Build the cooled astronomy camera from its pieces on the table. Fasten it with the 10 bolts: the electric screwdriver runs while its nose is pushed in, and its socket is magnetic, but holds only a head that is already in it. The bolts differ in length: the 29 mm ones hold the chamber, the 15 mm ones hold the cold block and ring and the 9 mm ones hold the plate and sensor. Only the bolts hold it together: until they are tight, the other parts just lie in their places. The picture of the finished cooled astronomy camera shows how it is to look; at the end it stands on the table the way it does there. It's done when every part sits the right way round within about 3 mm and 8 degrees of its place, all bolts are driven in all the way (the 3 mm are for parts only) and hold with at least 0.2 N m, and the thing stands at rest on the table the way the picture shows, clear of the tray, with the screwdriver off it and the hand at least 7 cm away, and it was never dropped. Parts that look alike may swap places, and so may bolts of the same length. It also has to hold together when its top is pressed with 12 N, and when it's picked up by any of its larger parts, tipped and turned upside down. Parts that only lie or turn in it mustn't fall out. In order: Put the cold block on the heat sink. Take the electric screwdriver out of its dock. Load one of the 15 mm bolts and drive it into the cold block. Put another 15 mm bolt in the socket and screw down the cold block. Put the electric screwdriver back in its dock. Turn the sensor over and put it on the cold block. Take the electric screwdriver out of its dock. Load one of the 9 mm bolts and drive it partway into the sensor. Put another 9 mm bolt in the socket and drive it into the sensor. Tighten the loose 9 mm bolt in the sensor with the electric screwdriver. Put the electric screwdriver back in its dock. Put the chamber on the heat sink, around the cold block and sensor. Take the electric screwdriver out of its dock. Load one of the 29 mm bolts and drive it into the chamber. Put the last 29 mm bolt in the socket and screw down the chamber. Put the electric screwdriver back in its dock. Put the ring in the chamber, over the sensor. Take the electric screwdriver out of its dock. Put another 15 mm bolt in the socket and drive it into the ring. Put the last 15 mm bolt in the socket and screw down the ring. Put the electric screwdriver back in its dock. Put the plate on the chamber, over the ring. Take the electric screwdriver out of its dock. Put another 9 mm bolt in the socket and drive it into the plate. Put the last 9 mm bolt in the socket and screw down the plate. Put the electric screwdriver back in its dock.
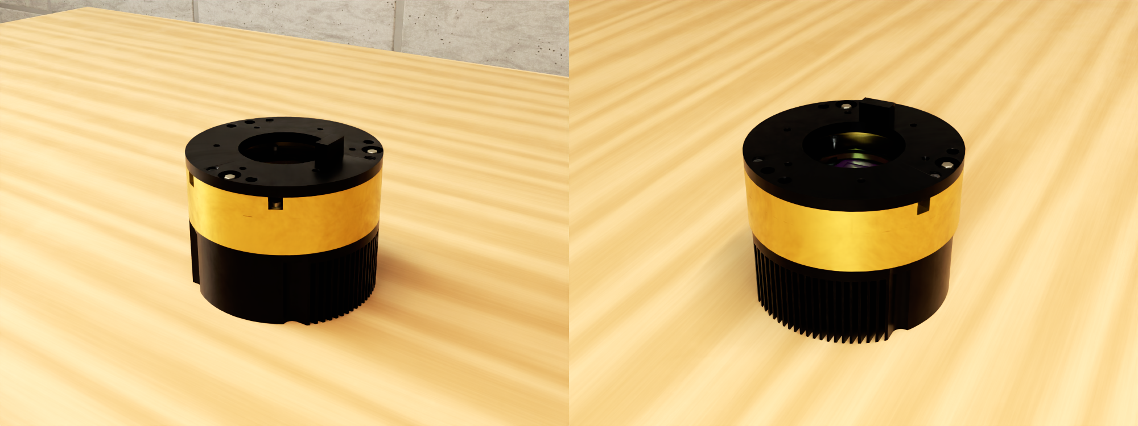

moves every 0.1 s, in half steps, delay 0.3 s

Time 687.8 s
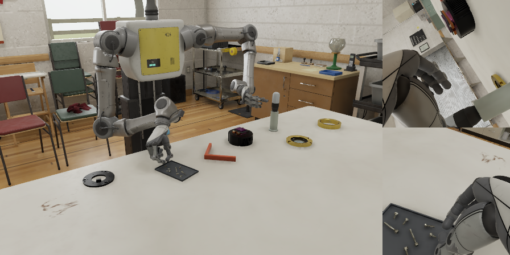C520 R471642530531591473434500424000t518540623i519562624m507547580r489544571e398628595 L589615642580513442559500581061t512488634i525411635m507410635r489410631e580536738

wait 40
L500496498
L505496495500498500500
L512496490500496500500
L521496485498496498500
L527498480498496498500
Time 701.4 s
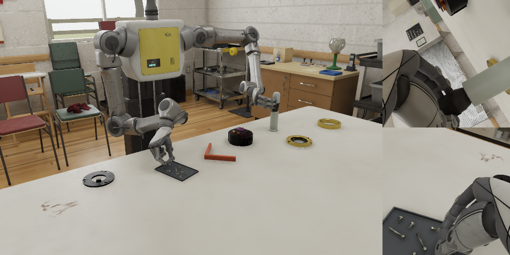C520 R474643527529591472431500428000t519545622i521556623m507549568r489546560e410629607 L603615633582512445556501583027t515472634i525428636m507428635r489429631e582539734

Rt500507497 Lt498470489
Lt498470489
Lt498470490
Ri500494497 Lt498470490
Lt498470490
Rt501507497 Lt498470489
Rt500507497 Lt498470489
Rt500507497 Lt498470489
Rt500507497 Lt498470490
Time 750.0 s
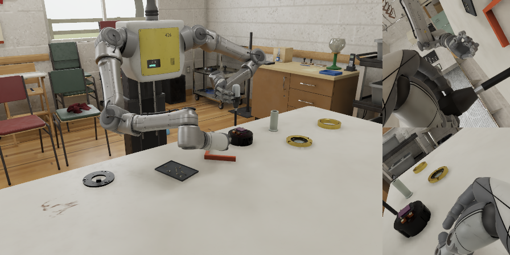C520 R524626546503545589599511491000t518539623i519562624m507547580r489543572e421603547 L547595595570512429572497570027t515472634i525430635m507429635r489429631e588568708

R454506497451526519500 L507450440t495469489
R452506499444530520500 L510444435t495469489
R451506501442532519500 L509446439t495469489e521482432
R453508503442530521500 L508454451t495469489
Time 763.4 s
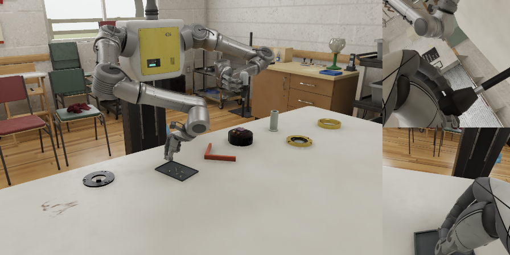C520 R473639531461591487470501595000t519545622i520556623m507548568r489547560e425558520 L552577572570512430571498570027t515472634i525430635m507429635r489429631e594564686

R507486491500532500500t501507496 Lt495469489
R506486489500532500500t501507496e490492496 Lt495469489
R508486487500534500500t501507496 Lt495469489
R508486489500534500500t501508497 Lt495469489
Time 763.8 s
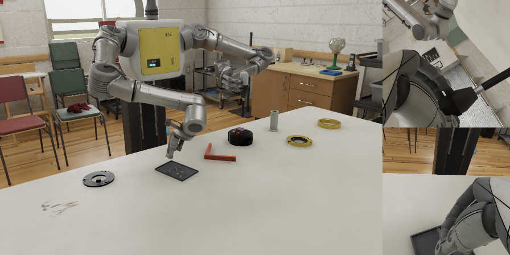C520 R475635529460592496494502600000t519545622i520556623m507548568r489547560e421556519 L552577572570512430571498570027t515472634i525430635m507429635r489429631e594564686

R507488491502532500500t501508497 Lt495469489
R508488489504534501500t501508497 Lt495469489
R506486489504534503500t501508496 L494498499498500502500t495469489
R505486491504532503500t501507496 L489500494497498504500t495469489
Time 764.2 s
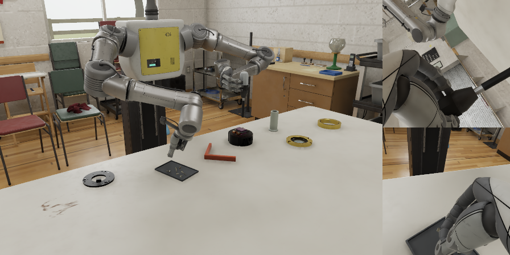C520 R477633527460591505516502599000t519545622i520556623m507548568r489547560e419555518 L552577572570512430571498570027t515472634i525430635m507429635r489429631e594564686

R505486491504532503500t501507496 L478504486493494509500t495469489
R504488488504532503500t501508496 L469506479490490513500t495469489
R506488487506534503500t501508497 L460510472485488518500t495469489
R506488489506532503500t501508497 L454510469482486522500t495469489e455584434
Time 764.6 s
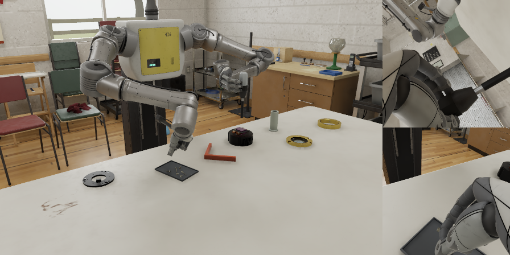C520 R479630525461590519542500591000t519545622i520556623m507548568r489547560e415555517 L550578570571513431570502572027t515472634i525430635m507429635r489429631e593568683

R506488489507532505500t501508497 L451512466482484522500t495469489
R506488489507532505500t501507496 L451512466482484522500t495469489
R506488489507532505500t500507496i501494497 L452510468480486523500t495469489
R505488491508532503500t500507496 L452510470480486523500t495469489e435562449
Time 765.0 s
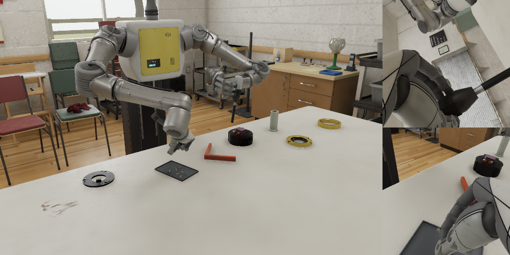C520 R481628523464588532563498578000t519545622i520556623m507548568r489547560e411555517 L541581564576516437560520577027t515472634i525430635m507429635r489429631e584586670

R505486491510532504500t501508496 L452512468480488523500t495469489
R505486491509532505500t501508497 L452512468480488523500t495469489
R505488491511530506500t501508497 L454512469480488523500t495469489
R507488491512530504500t501508496 L457510467480488523500t495469489e432538457
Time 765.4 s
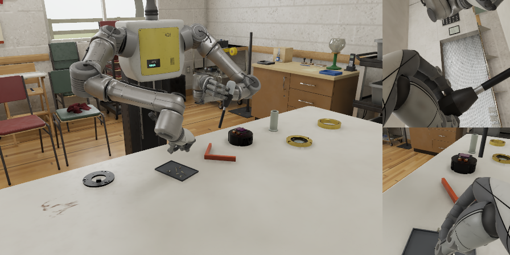C520 R482626521469585543577496563000t519545622i520556623m507548568r489547560e408555517 L533583558579521442548538579027t515472634i525430635m507429635r489429631e572598661

R507488491512532504500t501508496 L459510467478488523500t495469489
R505488491511532506500t501508496 L456508471478490523500t495469489
R505488493511530506500t501508496 L458508473481490521500t495469489
R507488495512530504500t501508496 L463506476483492520500t495469489m500507498e447516465
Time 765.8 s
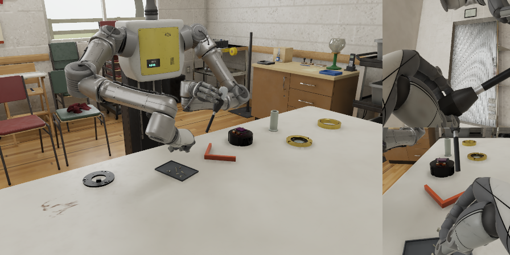C520 R484623519477579556590495544000t519545622i520556623m507548568r489547560e404555517 L523587550580526446533557575027t515472634i525430635m507429635r489429631e557608652

R505488493514530504500t501508496e486498500 L474506482486494514500t495469489
R505488493516530504500t501508496 L481504489490496511500t495469489
R505486491514530504500t501508496 L491502495t495469489
R505488493514528504500t501508496 Lt495469489
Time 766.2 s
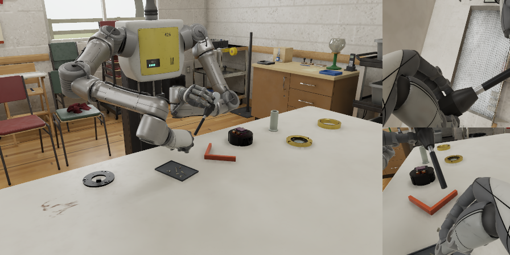C520 R486621517488573567597496522000t519545622i520556623m507548568r489547560e399555517 L515589544579531448518571568027t515472634i525430635m507429635r489429631e543614644

R505488493516528504500t500508496 Lt495469489
R505490493517530505500t500508496 Lt495469489
R505490493518530503500t500508496 Lt495469489
R505490495516528502500t500508496e476516509 Lt495469489
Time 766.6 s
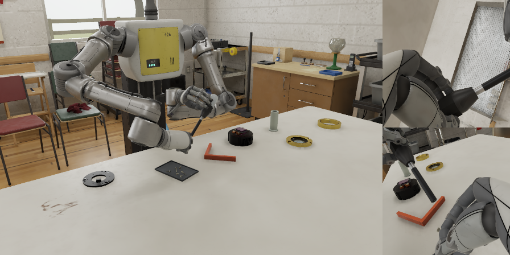C520 R488618515501565576600498501000t519545622i520556623m507548568r489547560e395554518 L513590542579532448514573566027t515472634i525430635m507429635r489429631e539614642

R505488495516528502500t500508496e474522510 Lt495469489
R505488495518528503500t500508496 Lt495469489
R505490495518526503500t500508496e478518509 Lt495469489
R505490495516524502500t500508496e480524511 Lt495469489
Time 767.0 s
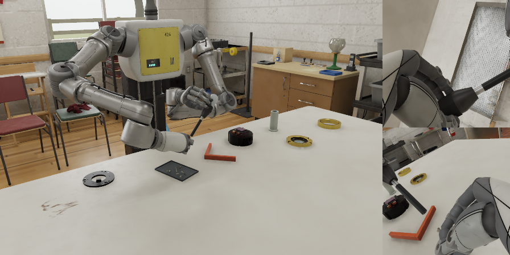C520 R489616513518554583597503477000t519545622i520556623m507548568r489547560e388557520 L513590542579532448514573567027t515472634i525430635m507429635r489429631e539614642

R505492497512520500500t500508496 Lt495469489
R503492496510516500500t500508496 Lt495469489
R502494498508512501500t500508496 Lt496469489m500508497
R502494502506508501500t500508496 Lt496469489
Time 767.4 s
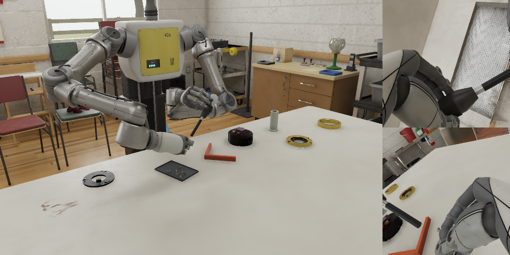C520 R491614512530545584592508463000t519545622i520556623m507548568r489547560e383559521 L513590542579532448514573567027t515472634i525430635m507429635r489429631e539615642

R501496504t500508496 Lt496469489
R502496502500502500500t500508496 Lt496469489m499507497
Rt500508496 Lt496469489
Rt500508496 Lt496469489
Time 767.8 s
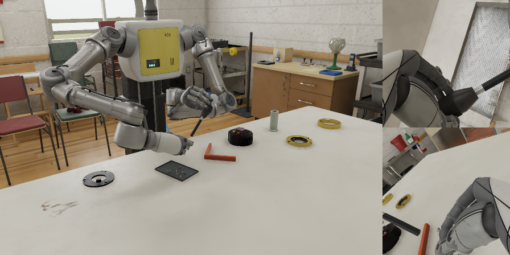C520 R492613511536540584589511456000t519545622i520556623m507548568r489547560e381560522 L513590542579532448514573567027t515472634i525430635m508429635r489429631e539615642

R499498504t500508496 Lt496469489
Rt500508496 Lt496469489
Rt500508496 Lt496469489
Rt500508496 Lt496469489
Rt500508496 Lt496469489
Rt500508496 Lt496469489
Rt500508496 Lt496469489
Rt500508496 Lt496469489
Rt500508496 Lt496469489
Rt500508496 Lt496469489
Rt500508496 Lt496469489
Rt500508496 Lt496469489
Rt500508496 Lt496469489
Rt500508496 Lt496469489
Rt500508496 Lt496469489
Rt500508496 Lt496469489
Rt500508496 Lt496469489
Rt500508496 L498492500502496500500t496469489
Rt500508496 L493486493504494499500t496469489
R500498502t500508496 L484478483510490498500t496469489
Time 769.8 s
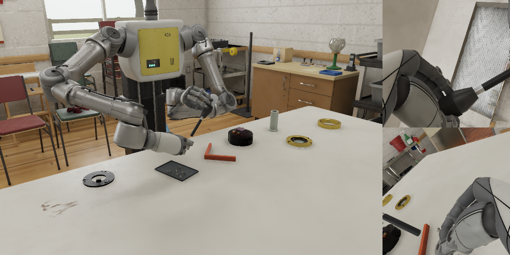C520 R492613511537541584589511456000t519545622i520556623m507548568r489547560e381560522 L513590542579532448514573567027t515472634i525430635m507429635r489429631e539615642

Rt500508496 L478472474516484498500t496469489
Rt500508496 L474468470518480499500t496469489
Rt500508496 L472466469519480497500t496469489e436476429
Rt500508496 L474472474517484497500t496469489e456466432
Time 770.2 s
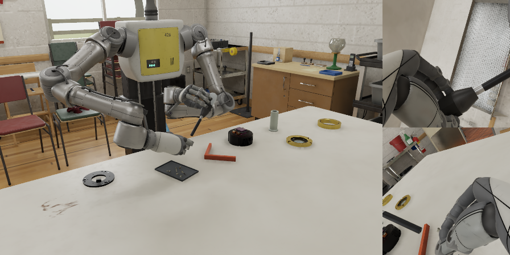C520 R492613511537541584589511456000t519545622i520556623m507548568r489547560e381560522 L511587540582534455511569571027t515472634i525430635m507429635r489429631e531614635

Rt500508496 L479482479514488498500t496469489e479462442
Rt500508496 L486494486508494499500t496469489e494470459
Rt500508496 L491502493t496469489e502480474
Rt500508496 L494504497500500500500t496469489e506486485
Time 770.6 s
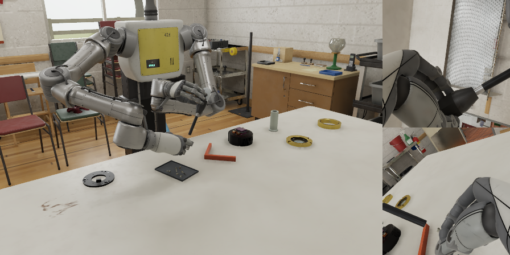C520 R492613511537540584589511456000t519545622i520556623m507548568r489547560e381559522 L506582534588537471502559581027t515472634i525430635m507429635r489429631e521608621

Rt500508496 Lt496469489e508486487
Rt500508496 Lt496469489
Rt500508496 L501498504500500502500t496469489
Rt500508496 Lt496469489
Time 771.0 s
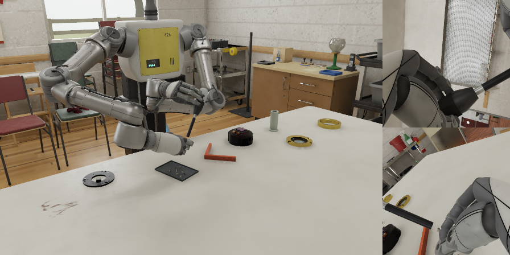C520 R492613511537541584589511456000t519545622i520556623m507548568r489547560e381560522 L504583532589537474500557582027t515472634i525430635m507429635r489429631e522605618

Rt500508496 Lt496469489
Rt500508496i501495498 L500496502t496469489
Rt500508496 Lt496469489
Rt500508496 Lt496469489
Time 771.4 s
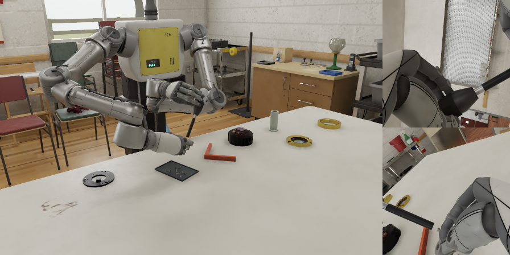C520 R492613511537541584589511456000t519545622i520556623m507548568r489547560e381559522 L505583532589538474500557582027t515472634i525430635m507429635r489429631e523604617

Rt500508496 Lt496469489
Rt501508496 Lt496469489
Rt501508496 Lt496469489
Rt501508496 Lt496469489
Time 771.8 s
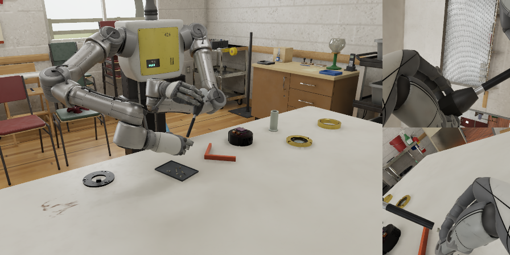C520 R492613511537541584589511456000t519545622i520556623m507548568r489547560e381560522 L504583531589538474500557582027t515472634i525430635m507429635r489429631e523604617

Rt501508496 Lt496469489
Rt501508496 Lt496469489
Rt501508496 L497500504t496469489e505494493
Rt501508496 L497502504t496469489
Rt501508496 L497502504t496469489e510488489
Rt501508496 L498500502t496469489e512484488
Rt501508496 Lt496469489
Rt501508496 L498500502t497469489
Rt501508496 L498500502t497469489
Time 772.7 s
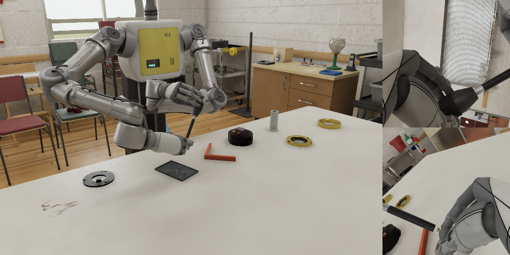C520 R492613511537541584589511456000t519545622i520556623m507548568r489547560e381559522 L504584531589538474500557582027t515472634i525430635m507429635r489429631e525602616

Rt501508496 L498498502t497469489
Rt501508496 L498498502t497469489
Rt501508496 L500498502t497469489
Rt501508496 Lt497469489
